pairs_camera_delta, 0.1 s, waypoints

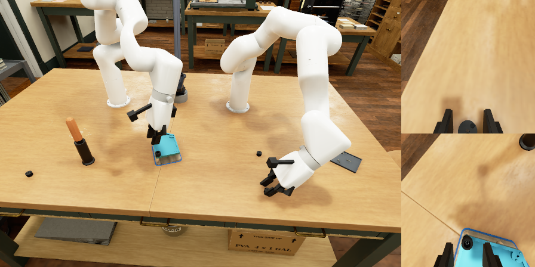R -168 7 801, -29 84 47, -54 -54 65, 33. L 240 183 769, -64 64 42, -13 -64 76, 34. Camera 1427, 1 -77 -64

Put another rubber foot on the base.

R: position x=+0 y=-3 z=-2 rotation rx=-0.2 ry=-0.1 rz=+0.3 | L: position x=+1 y=+0 z=+1 rotation rx=+0.0 ry=+0.4 rz=-0.7 grip=-34
